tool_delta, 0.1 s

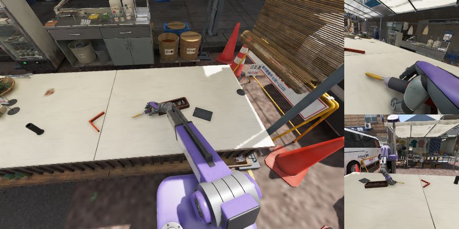R -193 868 663, -56 83 -6, -49 -27 83, 53, tips 15 13 122, 21 82 123, 4 82 123, -12 82 120, -28 83 106. Base. Head -5 54. Camera 1653, 0 81 59, 100 0 0

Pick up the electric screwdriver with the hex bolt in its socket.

R499500502500500500493t500504500i500497500m500496500r500495500l500497501 B500500500
